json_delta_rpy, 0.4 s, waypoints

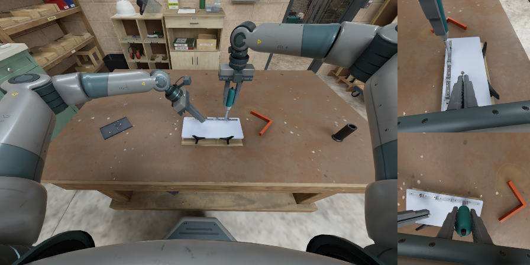R 650 -133 161, 0 0 -100, 1 -100 0, 32. L 601 -6 94, 0 -63 -78, -100 -7 5, 3. Base. Camera 132 2 557, 64 1 -77, 2 -100 0

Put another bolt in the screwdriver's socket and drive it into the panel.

{"right": {"position": {"x": 0.1, "y": -0.3, "z": -4.5}, "rotation": {"roll": 0.0, "pitch": -0.1, "yaw": -0.1}, "grip": 0.00}, "left": {"position": {"x": 4.9, "y": -66.2, "z": -17.3}, "rotation": {"roll": -5.5, "pitch": -3.6, "yaw": -3.2}, "grip": 0.00}, "base": {"forward": 0.0, "left": 0.4, "turn_left": 0.0}}
